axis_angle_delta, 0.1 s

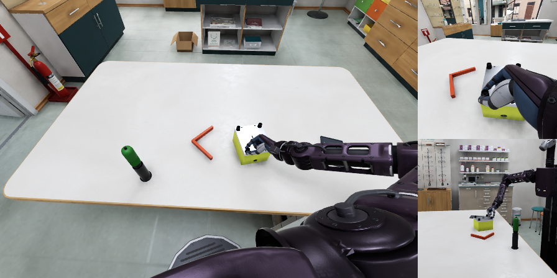R 405 -274 870, 23 63 -74, 94 -34 0, 5, tips 13 26 104, 13 49 106, 5 38 54, -8 35 48, -18 35 44. Base. Head -18 54. Camera 120 -26 1416, 56 -18 -81, -31 -95 0

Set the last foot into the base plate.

position: 0.0 0.0 0.0; gripper: 0.0; thumb: 0.1 0.5 -0.2; index: 0.1 -0.5 -0.2; middle: 0.0 0.0 0.0; ring: 0.0 0.0 0.0; little: 0.0 0.0 0.0
base: 0.0 0.0 0.0
